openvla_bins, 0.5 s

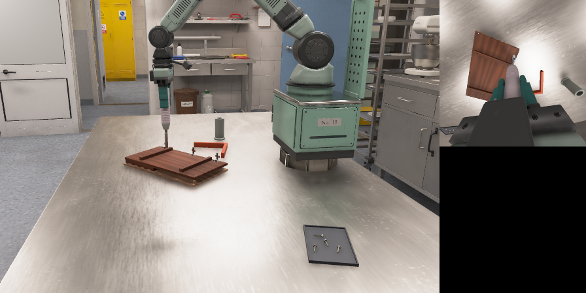R -190 -151 1352, 2 96 29, 8 -29 95, 32. Camera 443, 0 -96 -29

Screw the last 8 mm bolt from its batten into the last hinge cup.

128 130 128 128 128 128 1
